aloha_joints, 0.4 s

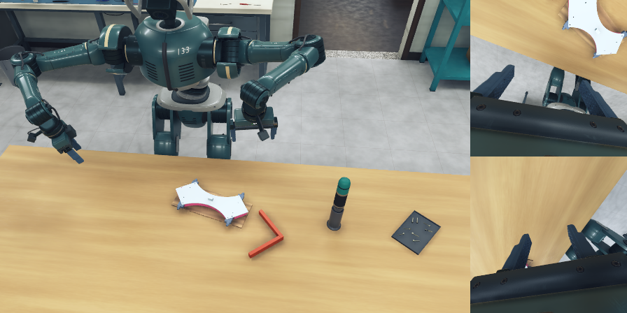R joints 90 69 -92 108 -76 86 98, 398 -294 171, -13 23 -96, -86 -50 0, 62. L joints 129 59 -119 97 -60 104 45, 396 328 304, -26 -5 -96, 18 -98 0, 110. Torso joints 367. Base. Camera 1276 415 1123, -69 -12 -72, -13 99 -4
[2.255, 1.038, -2.085, 1.700, -1.048, 1.813, 0.784, 1.00, 1.569, 1.212, -1.601, 1.882, -1.318, 1.504, 1.704, 0.56, 0.367, 0.000, 0.000, 0.000]

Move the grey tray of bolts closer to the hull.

[2.255, 1.039, -2.085, 1.699, -1.048, 1.813, 0.783, 1.00, 1.570, 1.210, -1.601, 1.883, -1.318, 1.504, 1.706, 0.56, 0.367, 0.000, 0.044, 0.000]
